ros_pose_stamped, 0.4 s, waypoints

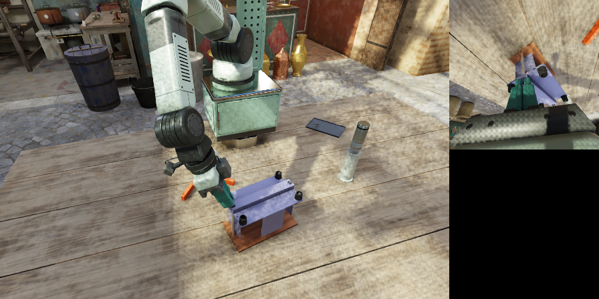R 469 -187 149, 12 37 -92, -96 29 0, 6. Camera 873 -292 618, -77 20 -60, 27 96 -3
pose: {position: {x: 0.4688, y: -0.1866, z: 0.1494}, orientation: {x: -0.585, y: 0.786, z: 0.117, w: 0.161}}
gripper: {position: 0.0060}

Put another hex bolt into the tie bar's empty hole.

pose: {position: {x: 0.4689, y: -0.1861, z: 0.1462}, orientation: {x: -0.586, y: 0.786, z: 0.117, w: 0.157}}
gripper: {position: 0.0000}
